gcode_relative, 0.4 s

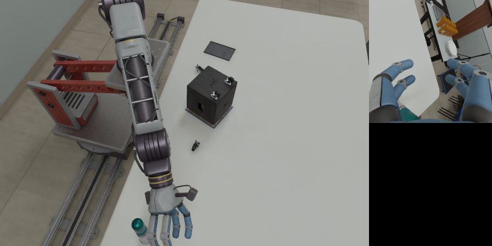R 718 -713 277, 42 -71 -56, -23 -68 69, 66, tips 19 -41 143, 18 40 142, -18 39 141, -18 -42 142. Base. Camera 773 -812 1001, -15 52 -84, 96 28 0

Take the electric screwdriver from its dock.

G91 G1 X-21.2 Y5.3 Z1.1 A0.2 B20.8 C17.1 S96.8
M100 (thumb) 0.0 -13.0 0.3
M100 (index) 0.0 17.0 1.7
M100 (middle) 0.0 13.8 1.3
M100 (ring) 0.0 -14.4 0.8
